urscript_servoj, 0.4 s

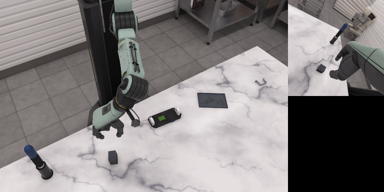R joints 23 21 74 -33 -96 89, 532 -312 184, 4 7 -100, -44 -90 -8, 28, tips 19 24 149, 19 89 150, 8 52 89, -14 49 80. Torso joints 842. Camera 1016 -461 996, -55 34 -76, 53 85 0
servoj([0.4094, 0.3660, 1.2936, -0.5713, -1.6707, 1.5611])
rq_move(194)
set_thumb([0.019, 0.024, 0.149])
set_index([0.019, 0.089, 0.150])
set_middle([0.008, 0.052, 0.089])
set_ring([-0.014, 0.049, 0.080])
set_torso([0.842])

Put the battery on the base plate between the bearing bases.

servoj([0.4194, 0.3779, 1.2617, -0.5764, -1.6478, 1.5630])
rq_move(193)
set_index([0.019, 0.088, 0.150])
